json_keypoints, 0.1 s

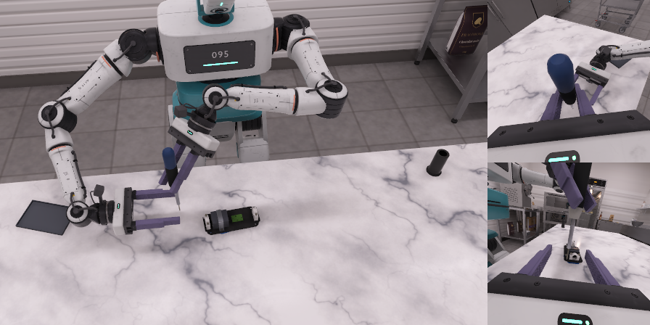R 455 -178 838, 1 100 -7, 100 -1 1, 85. L 465 -180 952, 45 -55 -71, -77 -63 0, 30. Base. Camera 1164 -101 1821, -65 11 -76, 16 99 0
{"right": {"points": [454.3, -298.2, 846.2, 402.8, -178.1, 837.9, 507.6, -178.8, 838.5]}, "left": {"points": [410.9, -114.0, 1036.9, 445.1, -195.9, 952.3, 484.0, -164.1, 952.2]}, "base": [0.0, 0.0, 0.000]}

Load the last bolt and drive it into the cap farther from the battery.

{"right": {"points": [454.1, -298.1, 845.8, 402.6, -178.0, 837.5, 507.4, -178.7, 837.9]}, "left": {"points": [410.9, -113.6, 1038.5, 456.8, -186.2, 954.2, 472.3, -173.6, 954.1]}, "base": [-0.1, 0.0, 0.000]}
